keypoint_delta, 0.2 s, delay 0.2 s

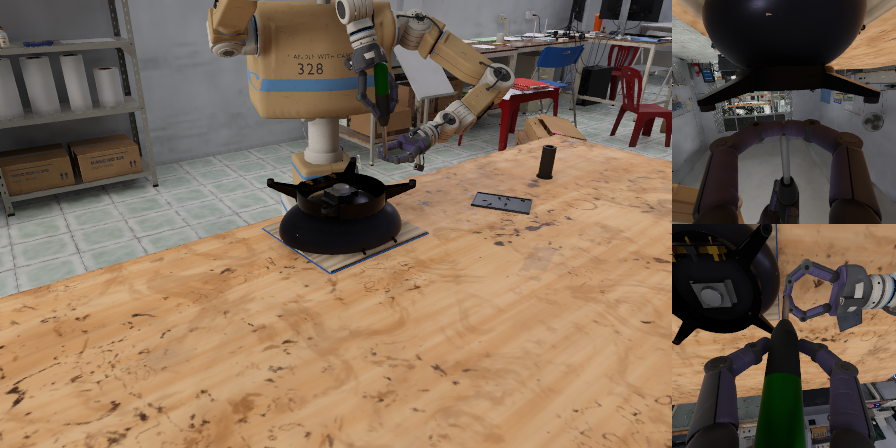R 110 272 1188, 29 94 -19, 80 -13 59, 26, tips 0 -22 146, 0 21 146. L 118 399 1198, -73 17 -66, 67 0 -74, 0, tips 0 7 130, 0 -6 130. Base. Camera 542, 0 43 90, 100 0 0

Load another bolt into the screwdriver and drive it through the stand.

R490502489537495520499498518t500527488i500460478 L499499500501500499501500499t500493494i500511493 B500500500
